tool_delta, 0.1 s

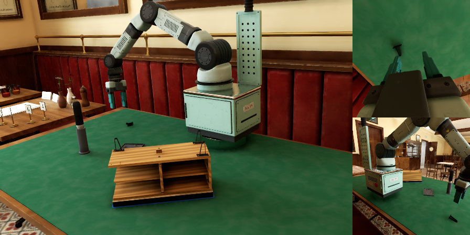R -331 450 1739, 1 99 -13, -81 -7 -58, 56. Camera 573, -2 30 95, 100 8 0

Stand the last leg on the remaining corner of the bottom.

R475470526502499500500
